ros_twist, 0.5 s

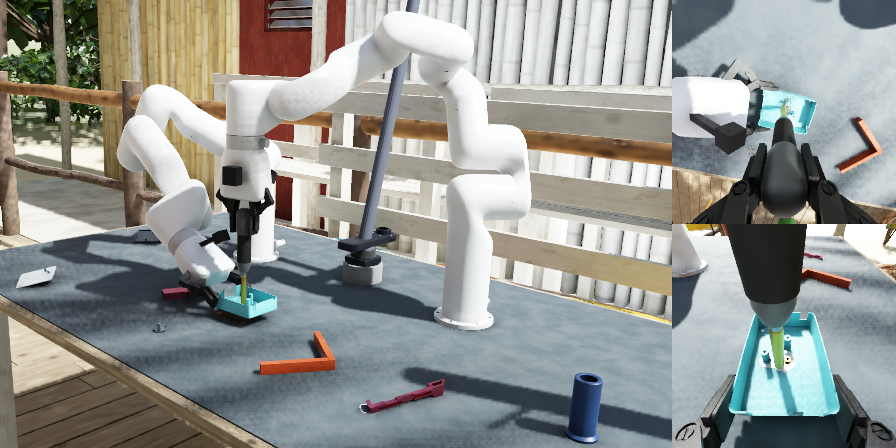R 395 -45 42, -4 87 -50, 100 4 -1, 85. L 388 -7 206, 0 0 -100, -26 97 0, 35. Camera 1287 1016 518, -74 -64 -22, -66 75 4

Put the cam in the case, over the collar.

right_twist: {linear: {x: 0.000, y: 0.000, z: 0.000}, angular: {x: 0.00, y: 0.00, z: 0.00}}
right_gripper: {position: 0.074}
left_twist: {linear: {x: 0.000, y: 0.000, z: 0.045}, angular: {x: 0.00, y: 0.00, z: 0.00}}
left_gripper: {position: 0.000}
